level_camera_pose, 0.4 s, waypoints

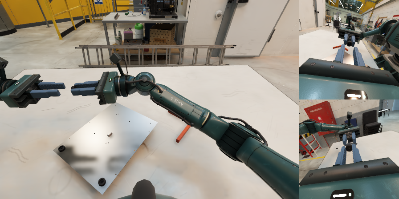R -221 253 345, -100 5 -5, -5 0 100, 19. L -283 253 344, 100 0 4, 4 0 -100, 26. Base. Camera 503, 0 65 76, 100 0 0
R445563336400505495495500600019 L429563336600500504504500400026 B500500500

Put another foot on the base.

R440563336400500496496500600009
